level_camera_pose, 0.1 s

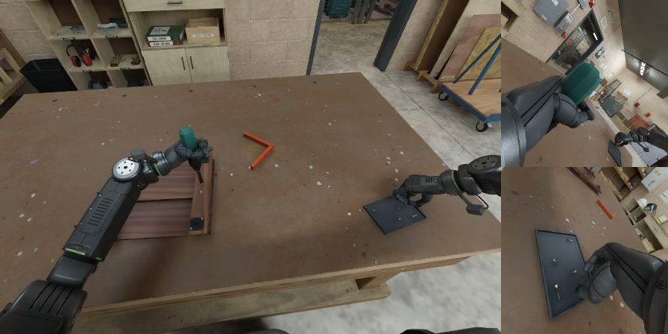R 454 574 358, 0 100 1, -88 0 48, 4, tips 14 27 90, 15 51 92, 6 37 62, -8 34 56, -18 33 50. L -102 406 416, 99 -1 -14, -14 8 -99, 0, tips 13 -38 97, 19 -20 92, 6 -34 63, -8 -32 62, -19 -31 61. Base. Camera 599, 0 76 66, 100 0 0
R614643340500600501412500548004t500500500i500500500m500500500r500500500l500500500 L475602354599499486486508401000t500500500i500500500m500500500r500500500l500500500 B500500500

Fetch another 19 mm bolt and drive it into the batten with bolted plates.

R613643340500600501412500548004t500500499i500500499m500500499r500500499 L474602354599498486486508401000t509485493i504517482m500499496r500499493l501498490
